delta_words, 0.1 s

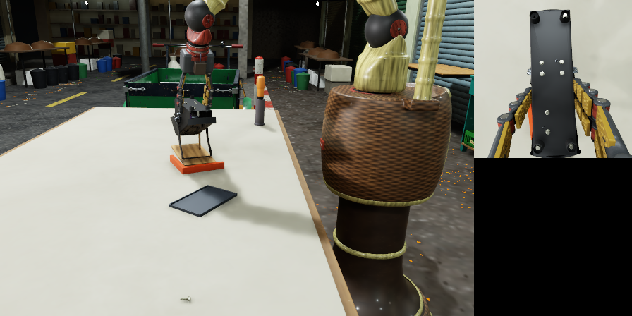R -132 229 1204, -11 94 32, 94 0 34, 66. Base. Camera 400, 0 31 95, 100 -1 0

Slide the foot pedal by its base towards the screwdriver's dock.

R right 1 up 1 away 3 tipaway 0 close 15 B500500500
